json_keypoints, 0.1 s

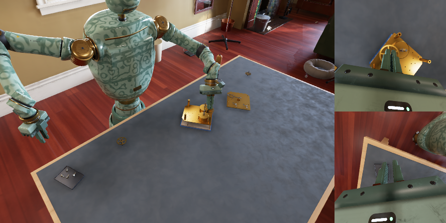R 228 -556 155, 0 0 -100, -57 82 0, 14. L 551 202 109, 35 -29 -89, -49 -87 10, 3. Base. Camera 1038 -549 866, -55 49 -68, 67 75 0
{"right": {"points": [228.1, -556.0, 274.9, 237.8, -569.6, 154.8, 218.3, -541.5, 154.9]}, "left": {"points": [509.2, 237.6, 216.2, 545.4, 192.2, 110.5, 556.6, 212.3, 108.3]}, "base": [0.0, 0.0, 0.000]}

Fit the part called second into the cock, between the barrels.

{"right": {"points": [228.1, -555.1, 274.8, 237.9, -569.5, 154.9, 218.2, -541.6, 154.7]}, "left": {"points": [506.2, 235.0, 209.8, 543.1, 191.1, 103.9, 552.8, 208.5, 102.0]}}
